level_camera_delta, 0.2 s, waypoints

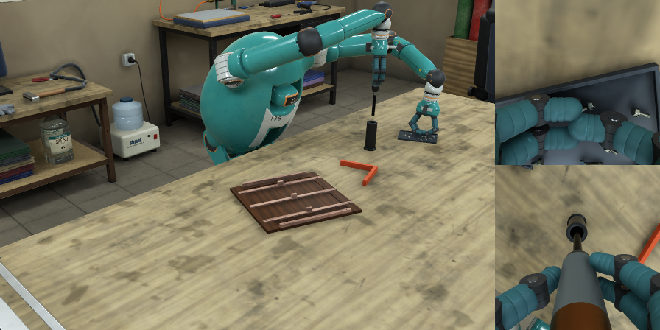R 460 540 1952, 1 100 0, -3 0 -100, 21, tips 0 -20 145, 12 17 146, -12 18 146. L 691 811 2077, -13 99 -6, 78 7 -62, 0, tips 0 2 124, 12 -5 127, -12 -5 127. Base. Camera 813, 0 41 91, 100 1 0

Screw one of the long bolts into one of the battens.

R500499500501500501486t500516494i500489496m500487495 L501501501500502500503t500508505i500497504m500497504 B500500500
